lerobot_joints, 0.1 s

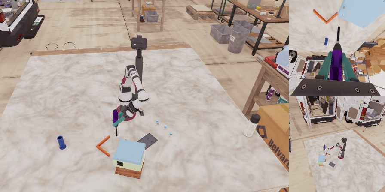R joints -53 27 73 -80 110 69, 385 229 357, 48 -52 -70, 74 67 0, 31. Camera 1042 869 1292, -65 -43 -63, -57 82 3
{"j1.pos": -53.1, "j2.pos": 26.9, "j3.pos": 72.6, "j4.pos": -80.0, "j5.pos": 110.0, "j6.pos": 68.9, "grip.pos": 38}

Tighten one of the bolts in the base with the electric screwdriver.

{"j1.pos": -58.2, "j2.pos": 27.2, "j3.pos": 71.7, "j4.pos": -80.3, "j5.pos": 110.7, "j6.pos": 68.2, "grip.pos": 0}
